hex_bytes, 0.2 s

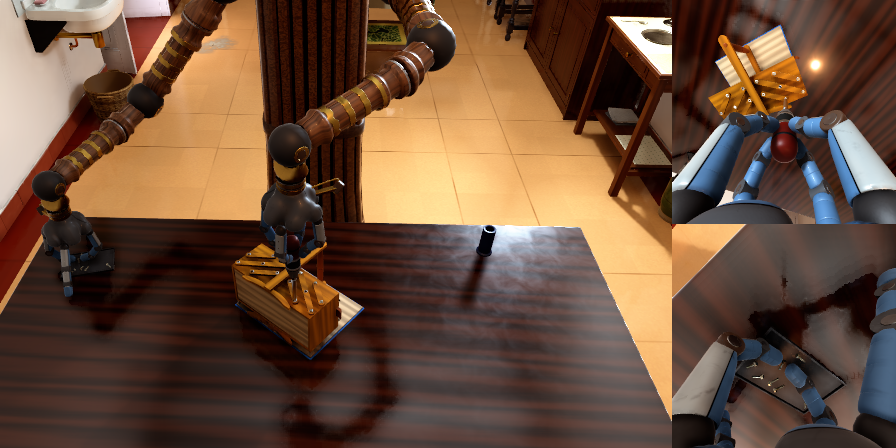R -751 1218 1202, 0 100 0, 99 0 17, 12, tips 0 -16 163, 143 0 160, 0 16 163, -145 0 158. L -82 881 915, -2 100 3, 95 3 -32, 28, tips 0 23 177, 22 0 177, 1 -24 178, -24 0 178. Base. Camera 1982, 1 66 75, 100 -2 0

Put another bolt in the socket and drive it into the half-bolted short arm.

7EB7FF7FD800800800EF580080080080F8007F1800800800800800800800800800800800800EF6800800800800800800800800800800800800800800800
